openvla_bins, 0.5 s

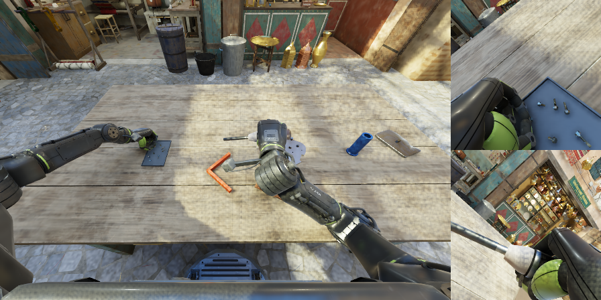R 127 -42 521, 21 5 98, 0 -100 6, 0, tips 15 41 122, 21 47 124, 5 48 122, -12 47 122, -27 88 110. L -337 -15 756, 17 62 76, -28 77 -57, 0, tips 18 -39 105, 20 -52 108, 7 -44 67, -10 -42 60, -21 -41 54. Base. Head 0 50. Camera 568, 0 -64 -77

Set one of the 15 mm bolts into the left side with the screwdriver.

128 128 128 128 128 128 0 128 128 128 128 128 128 128 128 128 128 128 128 128 128 128 127 124 125 128 128 128 0 128 128 128 128 128 128 128 127 127 128 128 128 128 128 127 128 128 128 128 128
